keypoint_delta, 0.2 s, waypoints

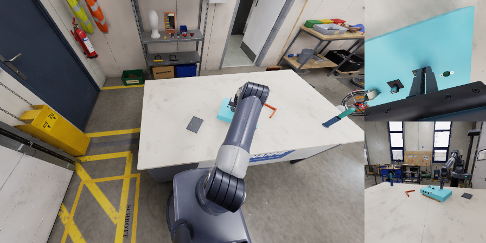R 420 754 667, 9 98 20, -90 -1 43, 6. Base. Head -6 54. Camera 843, 0 81 59, 100 0 0

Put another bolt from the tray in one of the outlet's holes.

R500502501496500502505500498 B500500500
